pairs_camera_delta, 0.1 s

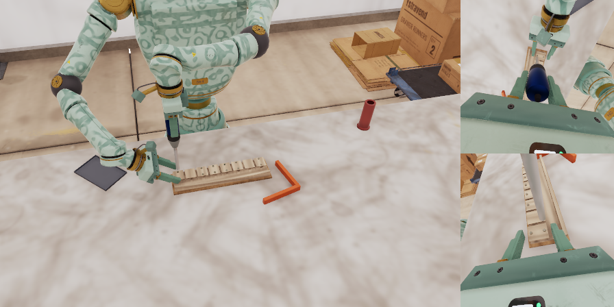R -176 62 1265, 78 30 54, 23 67 -70, 54. L -160 -73 1119, -3 73 69, -23 -67 70, 37. Base. Camera 1711, 0 -73 -69

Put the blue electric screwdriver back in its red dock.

R: position x=-9 y=-7 z=-8 | L: position x=+15 y=-26 z=-15 grip=-10
